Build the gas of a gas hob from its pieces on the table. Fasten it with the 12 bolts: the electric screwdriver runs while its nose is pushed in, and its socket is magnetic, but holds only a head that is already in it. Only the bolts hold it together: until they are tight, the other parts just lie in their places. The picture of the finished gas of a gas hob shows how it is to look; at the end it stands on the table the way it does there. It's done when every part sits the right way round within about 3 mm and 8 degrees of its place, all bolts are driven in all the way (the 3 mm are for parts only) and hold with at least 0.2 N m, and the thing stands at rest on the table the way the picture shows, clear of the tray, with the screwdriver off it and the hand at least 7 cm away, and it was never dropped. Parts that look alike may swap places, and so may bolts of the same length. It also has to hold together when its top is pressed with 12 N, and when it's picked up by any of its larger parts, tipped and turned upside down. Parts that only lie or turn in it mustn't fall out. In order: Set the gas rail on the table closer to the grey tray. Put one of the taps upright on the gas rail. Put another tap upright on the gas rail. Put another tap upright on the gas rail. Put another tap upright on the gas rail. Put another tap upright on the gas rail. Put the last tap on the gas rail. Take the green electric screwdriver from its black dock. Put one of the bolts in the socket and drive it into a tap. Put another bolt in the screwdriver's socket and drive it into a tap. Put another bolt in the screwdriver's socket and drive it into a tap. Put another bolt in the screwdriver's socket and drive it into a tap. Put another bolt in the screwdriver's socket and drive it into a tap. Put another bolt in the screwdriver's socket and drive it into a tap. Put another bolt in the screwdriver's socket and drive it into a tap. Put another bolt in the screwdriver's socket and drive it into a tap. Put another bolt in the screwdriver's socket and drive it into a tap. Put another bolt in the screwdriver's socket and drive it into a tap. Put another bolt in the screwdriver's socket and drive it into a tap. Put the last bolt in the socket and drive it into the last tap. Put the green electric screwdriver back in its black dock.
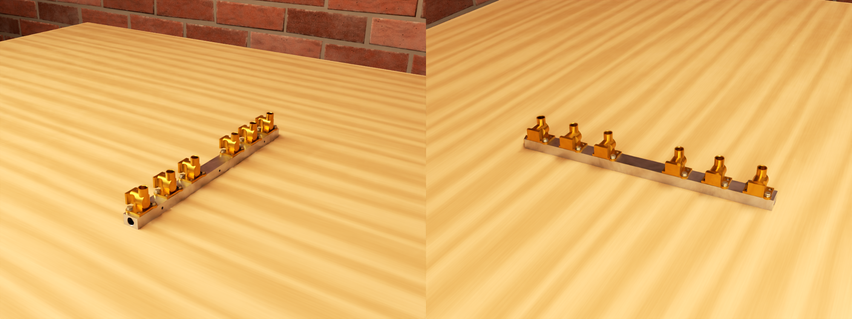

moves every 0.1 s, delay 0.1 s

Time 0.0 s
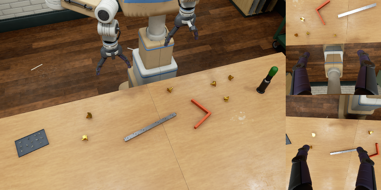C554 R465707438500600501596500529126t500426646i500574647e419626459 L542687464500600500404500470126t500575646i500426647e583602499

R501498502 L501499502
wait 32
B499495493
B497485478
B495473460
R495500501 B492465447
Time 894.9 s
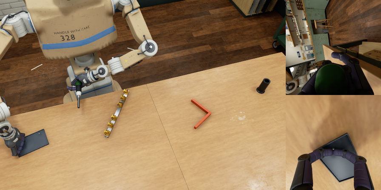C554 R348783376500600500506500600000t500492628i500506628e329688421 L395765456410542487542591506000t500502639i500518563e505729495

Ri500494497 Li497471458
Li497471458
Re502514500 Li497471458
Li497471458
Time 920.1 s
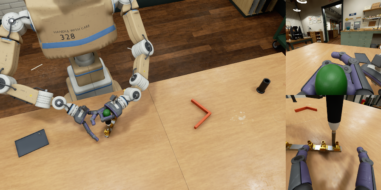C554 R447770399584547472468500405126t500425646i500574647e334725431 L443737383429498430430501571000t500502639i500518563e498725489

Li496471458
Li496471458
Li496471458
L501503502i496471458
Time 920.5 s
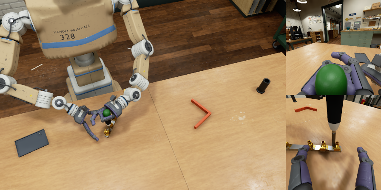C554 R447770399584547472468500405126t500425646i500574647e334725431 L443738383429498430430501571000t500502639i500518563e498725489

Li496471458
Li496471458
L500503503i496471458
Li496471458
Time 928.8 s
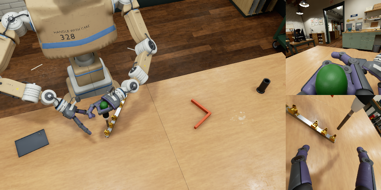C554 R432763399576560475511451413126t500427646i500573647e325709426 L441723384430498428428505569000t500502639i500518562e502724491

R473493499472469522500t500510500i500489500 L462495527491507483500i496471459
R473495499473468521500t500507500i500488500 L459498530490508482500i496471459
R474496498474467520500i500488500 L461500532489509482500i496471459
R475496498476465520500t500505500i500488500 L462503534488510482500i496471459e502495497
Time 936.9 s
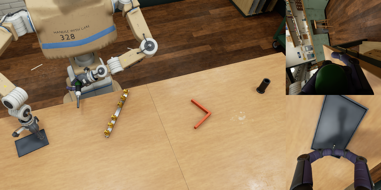C554 R367777390500600500425500566004t500489630i500510631e331680421 L394765456410543487542590504000t500502639i500517562e505724492

Li496471460
Li496471460
Li496471460
Li496471460
Li496471460
Li496471460
Li496471460
Li496471460
Li496471460
Li496471460
Li496471460
Li496471460
Li496471460
Li496471460
Li496471460
Li496471460
Li496471460
Li496471460
Li496471460
Li496471460
Li496471460
Li496471460
Li496471460
Li496471460
Li496471460
Li496471460
Li496471460
Li496471460
Li496471460
Li496471460
Li496471460
Li496471460
Li496471460
Li496471460
Li496471460
Li496471460
Li496471460
Li496471460
Rt500499500i500501500 Li496471460
R500500501500498500500 Li496471460
R499503501500495500500 Li496471460
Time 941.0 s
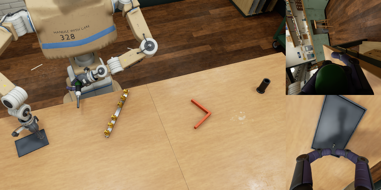C554 R367777390500600500425500566008t500487630i500512631e331679421 L394765456410543487542590504000t500502639i500517562e505724492

R499506502500491500500 Li496471460
R498508502500489500500 Li496471460
R498508501500491500500 Li496471460
R499506501500495500500 Li496471460
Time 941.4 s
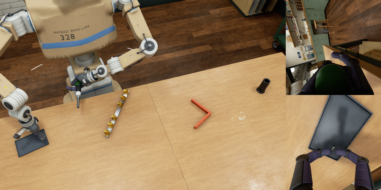C554 R366780390500600500417500556009t500487630i500512631e331681421 L394765456410543487542590504000t500502639i500517562e505724492

R500504502 Li496471460
R501503502 Li496471460
R501501502499500500500 Li496471460
Li496471460
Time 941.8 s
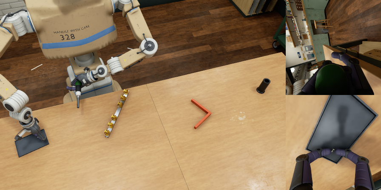C554 R366782390500600500416500554009t500487630i500512630e332682421 L394765456410543487542590504000t500502639i500517562e505724492

Li496471460
Li496471460
Li496471460
Ri500501501 Li496471460
R500500501 Li496471460
Rt500501501i500500501 Li496471460
Rt500501500i500498500 Li496471460
Rt500503499i500495498 Li496471460
Rt500504497i500492496 Li496471460
R500500502t500504498 Li496471460
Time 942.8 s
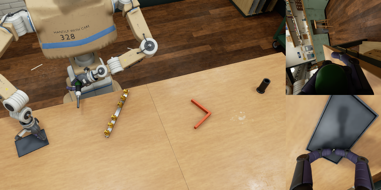C554 R366782390500600499416500554004t500489629i500510629e332682421 L394765456410543487542590504000t500502639i500517562e505724492

R500500502t500504499i500495498 Li496471460
Rt500502500i500498500 Li496471460
R500500502 Li496471460
Rt500499501i500501501 Li496471460
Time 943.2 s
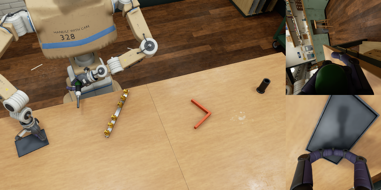C554 R366783390500600499416500554000t500492628i500507628e332683421 L394765456410543487542590504000t500502639i500517562e505724492

Rt500498502i500502502 Li496471460
Li496471460
Rt500500501i500499500 Li496471460
Rt500501501i500498500 Li496471460
Li496471460
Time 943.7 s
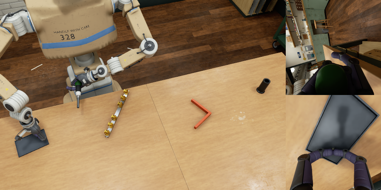C554 R366783390500600499416500554000t500492628i500507628e332683421 L394765456410543487542590504000t500502639i500517562e505724492

Rt500502500 Li496471460
R500501502i500496499 Li496471460
Rt500503499i500495498 Li496471460
Li496471460
Li496471460
Li496471460
Re497517500 Li496471460
Li496471460
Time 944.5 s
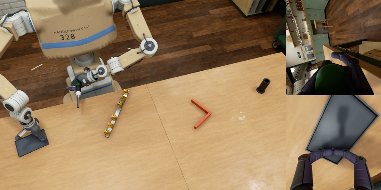C554 R366783390500600499416501554000t500492628i500507628e332683421 L394765456410543487542590504000t500502639i500517562e505724492

R499499502t500505498i500491496 Li496471460
R499496502t500506497i500490495 Li496471460
R500492502t500507497i500489494 Li496471460
R501489502t500508496i500489493 Li496471460
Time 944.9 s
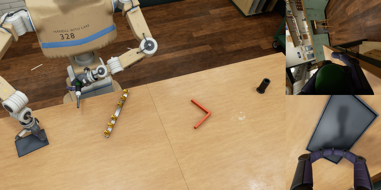C554 R366782390500600500416500554000t500492629i500506629e330686421 L394765456410543487542590504000t500502639i500517562e505724493

R504487502500505500500 Li496471460
R511484504500514500500i500488492 Li496471460
R520483506500524500500 Li496471460
R528484508500535500500 Li496471460
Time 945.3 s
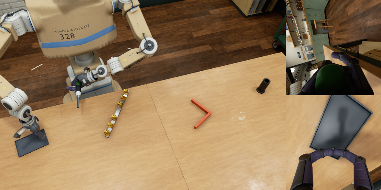C554 R368778390500600499421501561000t500493629i500506630e330684421 L394765456410543487542590504000t500502639i500517562e505724493

R534486510501544500500e528494497 Li496471460
R536486511501548501500e532489498 Li496471460e501500498
R536485510500548501500e533488499 Li496471460
R535487510500548501500e531493501 Li496471460e502503498
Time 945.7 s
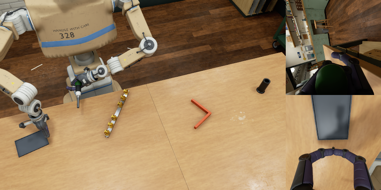C554 R381772393500600500466500594000t500493629i500506630e339681420 L394765456410542487542591504000t500502639i500517561e505723493

R537484509500549500500e532490502 Li496471460
R536485510500548499500e533492504 Li496471460e499496500
R536487511500549500500e534493505 Li496471460
R536485510500548500500e535491507 Li496471460
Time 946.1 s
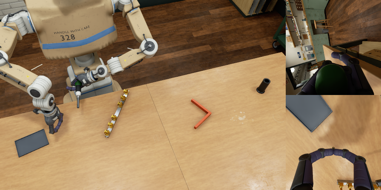C554 R395767397499600500534500594000t500493629i500506630e352677420 L394766456411543487543590504000t500502639i500517561e505725492

R535488510500548500500e536494509 Li496471460
R536486510500548499500e535494511 Li496471460
R533488511500544499500e532495512 Li496471460
R526490512500536500500 Li496471460
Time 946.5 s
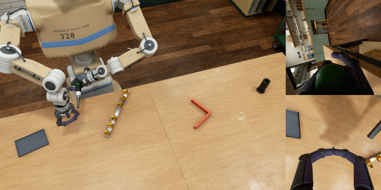C554 R410762400500600501586500552000t500493629i500506630e365674424 L394765456410543487542591504000t500502639i500517561e505723493

R518492511500526500500e518498508 Li496471460
R510494510500515499500 Li496471460
R502497507500506500500 L500499499i496471460
R499499504 L501499494i496471460
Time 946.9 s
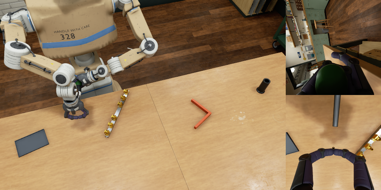C554 R419759404500600501599500515000t500493629i500506630e372672427 L394765456410542487542591504000t500502639i500517561e505724493

L502498488i496471460
L503498483i496471460
L503498481i496471460
L502498485i496471460
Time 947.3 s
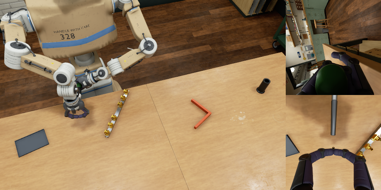C554 R419759405500600501599500514000t500493629i500506630e373672427 L395765452410543487542591504000t500502639i500517561e504723491

L501498491i496471460
L501498497499499499500i496471460
Li496471460
Li496471460
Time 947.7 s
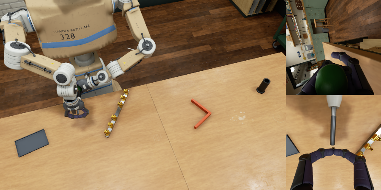C554 R419759405500600501599500514000t500493629i500506630e372672427 L396765447410543487542590504000t500502639i500517561e502722490

Li496471460
Li496471460
Li496471460
Li496471460
Li496471460
Ri500487491 Li496471460
Li496471460
Li496471460
Li496471460
Li496471460
Li496471460
Li496471460
Li496471460
Li496471460
Li496471460
Li496471460
Li496471460
Rt500509495i500485489 L500499501i496471460
Rt500509494i500484488 L500500500i496471460
L500500498i496471460
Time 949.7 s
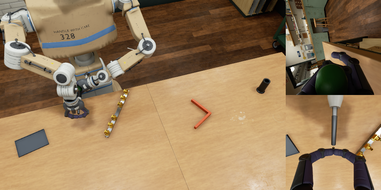C554 R419759405500600501599500514000t500493629i500506630e372672427 L396765447411543486543590504000t500502639i500517561e502722490

L500499496i496471460
L501498495i496471460
L501498495i496471460
L501498495i496471460
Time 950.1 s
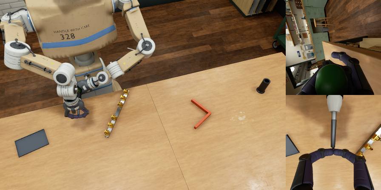C554 R419759405500600501599500514000t500493629i500506630e372672427 L396766445411543487542590504000t500502639i500517561e501722489

L501498495i496471460
L502497494i496471460
R499499504500500500500 L502497494i496471460
L501498495i496471460
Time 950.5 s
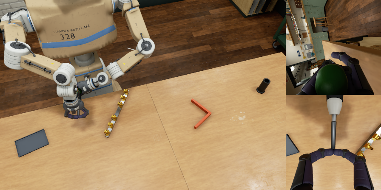C554 R419759404500600501599500514000t500493629i500506630e372672427 L396766443411543486543590504000t500502639i500517561e501721489

Li496471460
R500499504 Li496471460
Rt500509494i500484488 Li496471460
Rt500508496i500486491 L501498500i496471460
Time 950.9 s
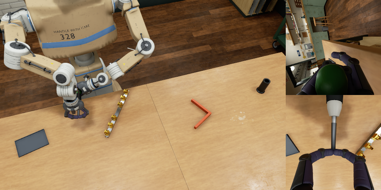C554 R419759404500600500599500514000t500494629i500506630e372672427 L396766443411543485543590504000t500502639i500517562e500721489

Rt500506497i500488492 L501498502i496471460
Rt500505498i500490494 L500498503i496471460
Rt500502499i500494496 L500498503i496471460
Ri500495496 Li496471460
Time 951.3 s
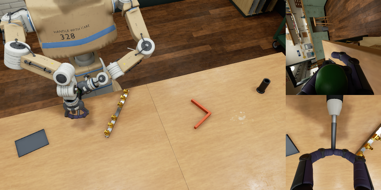C554 R419759405500600501599500514000t500494629i500506630e372672427 L396766443411543485543590504000t500502639i500517561e501722489

Li496471460
Rt500502499 Li496471460
Ri500494496 Li496471460
Ri500493495 Li496471460
Rt500503498 Li496471460
Rt500504498i500492495 Li496471460
Ri500491494 Li496471460
Rt500505497i500490493 Li496471460
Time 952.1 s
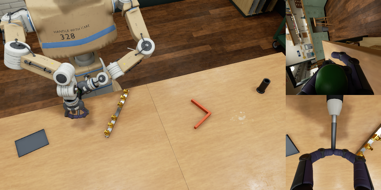C554 R419759405500600501599500514000t500493629i500506630e372672427 L396766444411543486542590504000t500502639i500517561e501721489

Li496471460
Rt500506496i500489492 Li496471460
Ri500488492 Li496471460
Rt500507496i500487491 Li496471460
Li496471460
Rt500508495i500486490 Li496471460
Ri500485489 Li496471460
Li496471460
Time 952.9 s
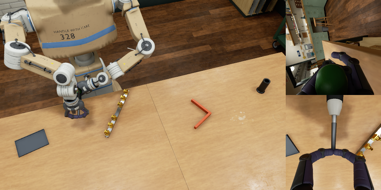C554 R419759405500600501599500514000t500493629i500506630e372672427 L396766444411543486542590504000t500502639i500517561e501721489

Rt500509494i500484488 Li496471460
Li496471460
Li496471460
Rt500507496i500487491 Li496471460
Rt500505497i500490493 Li496471460
Rt500502499i500494496 Li496471460
Li496471460
Li496471460
Li496471460
Rt500503498i500493495 Li496471460
Rt500504498i500492495 Li496471460
Ri500491494 Li496471460
Rt500505497 Li496471460
Rt500503498i500494496 Li496471460
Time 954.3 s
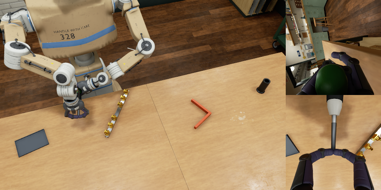C554 R419759405500600501599500514000t500493629i500506630e372672427 L396766444411543486542590504000t500502639i500517561e501721489

Rt500501500i500498499 Li496471460
Rt500498500i500502500 Li496471460
Rt500496500i500504500 Li496471460
Rt500493500i500508500 Li496471460
Rt500486502i500512501 Li496471460
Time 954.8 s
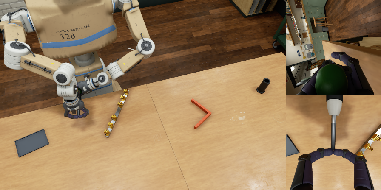C554 R419759405500600501599500514001t500491629i500508630e372672427 L396766444411543486542590504000t500502639i500517561e501721489

Rt500486502 Li496471460
Rt500492500 Li496471460
Rt500500499 Li496471460
Li496471460
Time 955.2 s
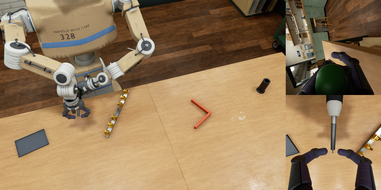C554 R419759405500600501599500514024t500478631i500518631e372672427 L396766444411543486542590504000t500502639i500517561e501721489

Li496471460
Li496471460
R500499500500501499500 L500497503500500500500i496471460
R501499497500504497500 L501494507502498500500i496471460
R503500493500509494500 L504489511505494502500i496471460e513501506
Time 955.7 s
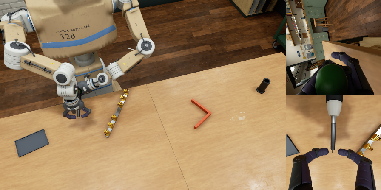C554 R419759405500600501599500513022t500480630i500519631e372672426 L396766444410542487542591504000t500502639i500517561e501721489

R506501492500517488500e477507490 L510479514509488505500i496471460
R508502492501526481500t500492501i500508500 L515469512513483508500i496471460
R511503494503533475500t500485504i500520509 L521461506518479511500i496471460
R512504495506537472500t500479512i500531515 L524459498519477513500i496471460
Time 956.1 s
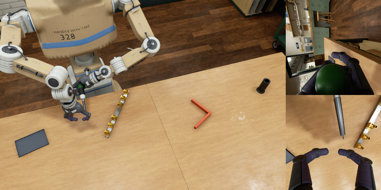C554 R422760401516599499598484491024t500479630i500520631e363675423 L400758448411539478534591522000t500502639i500517561e509723494

R513504496510538471500t500471514i500532513 L525460489519477514500i496471460
R513504496513537471500t500464511i500538507 L524461482518478516500i496471460
R514505496515536471500t500468505i500527502e461539503 L523465475517480517500i496471460
R515505496518536472500 L522468469516481517500i496471460
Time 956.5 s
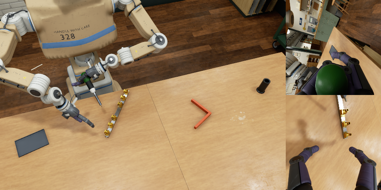C554 R428762399550586493568456442094t500446645i500557646e342689419 L410742443414530458504584553000t500502639i500517561e518724502

R516504497521534472500t500491500 L521472466514483516500i496471460e502496498
R515506497523533473500 L521475463513484516500i496471460
R516506496526533473500t500499500 L521478459512484516500i496471460
R516506497526530475500 L520481457511485516500i496471460
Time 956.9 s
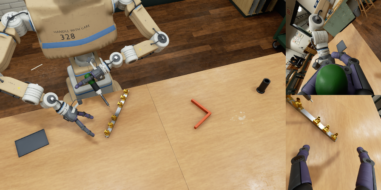C554 R435764396573566483513462409126t500426646i500574646e331705423 L419731429420521443470568567000t500502639i500517561e519723503

R513508498522524479500 L518486457510487516500i496471460
R510510499517518484500e503527512 L518487456510488517500i496471460e487501488
R506509500510510490500 L517490456509488517500i496471460
R503507501504505495500 L517492455509488516500i496471460
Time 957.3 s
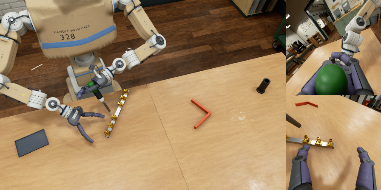C554 R441767394583549474473495404126t500425646i500574646e330719428 L427725410428513432443546568000t500502639i500517561e514724499

R501504501501502498500 L517495454509489517500i496471460
L518497455508490517500i496471460e477499484
L518501456507490517500i496471460
L517503459506491516500i496471460
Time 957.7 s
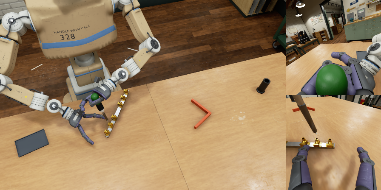C554 R441769394584547472468500405126t500425646i500574646e331722430 L434723390436505423425521563000t500502639i500517561e506725494

L513507469505493512500i496471460
L509509479504495508500i496471460
L505509489502497504500i496471460
L502507497501498501500i496471460
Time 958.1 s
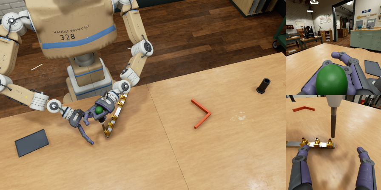C554 R442769394584547472468500405126t500425646i500574646e331722430 L440726376444500417417501556000t500502639i500517561e496725488

Li496471460
Li496471460
Li496471460
L500498502501500500500i496471460
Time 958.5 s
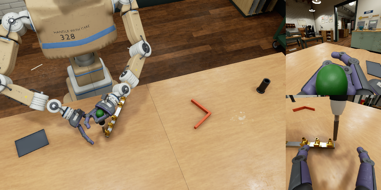C554 R441769394584547472468500405126t500425646i500574646e331722430 L440729374445500416416499555000t500502639i500517561e495725488

Li496471460
L500498502i496471460
Li496471460
Li496471460
Li496471460
Li496471460
Li496471460
